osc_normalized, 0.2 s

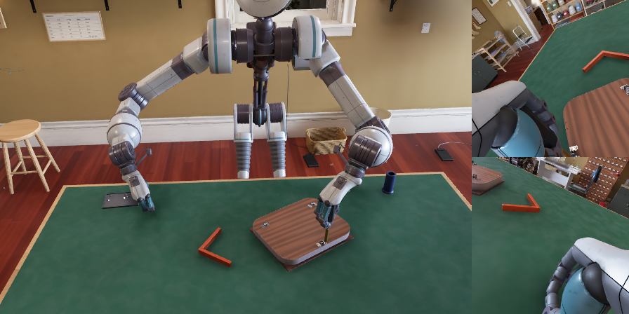R 542 -487 772, -8 21 -97, 96 27 -2, 0, tips 25 49 133, 28 64 135, 9 56 78. L 800 163 917, -1 -2 -100, -67 75 0, 22, tips 24 -37 153, 34 -78 154, 9 -80 155. Base. Camera 1793 -144 1795, -85 0 -53, 2 100 -3

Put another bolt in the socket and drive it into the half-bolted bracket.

[0.000, 0.000, 0.000, 0.000, 0.000, 0.000, 1.00, 0.000, 0.000, 0.000, 0.000, 0.000, 0.000, 0.000, 0.000, 0.000, 0.000, 0.000, -0.006, 0.000, 0.000, 0.000, 0.88, 0.000, 0.000, 0.000, 0.000, 0.000, 0.000, 0.000, 0.000, 0.000, 0.000, 0.000, 0.000]
